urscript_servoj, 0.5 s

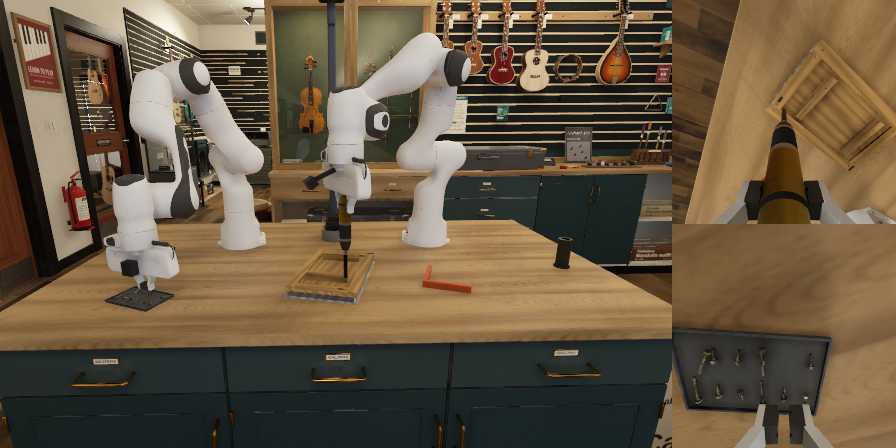R joints -43 27 23 135 -26 23 -159, 540 -503 49, -1 0 -100, 33 94 0, 8. L joints -5 14 42 116 -12 53 -23, 537 23 254, 0 0 -100, -92 -40 0, 31. Camera 1476 -18 463, -97 2 -26, 2 100 -1
servoj([-0.7546, 0.4658, 0.4025, 2.3484, -0.4595, 0.4051, -2.7669]) # right
rq_move(229) # right
servoj([-0.0888, 0.2522, 0.7368, 2.0301, -0.2124, 0.9333, -0.3966]) # left
rq_move(157) # left

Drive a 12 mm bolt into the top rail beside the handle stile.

servoj([-0.7409, 0.4728, 0.3870, 2.3484, -0.4749, 0.3921, -2.7482]) # right
rq_move(226) # right
servoj([-0.0892, 0.2511, 0.7374, 2.0286, -0.2110, 0.9359, -0.3976]) # left
rq_move(255) # left
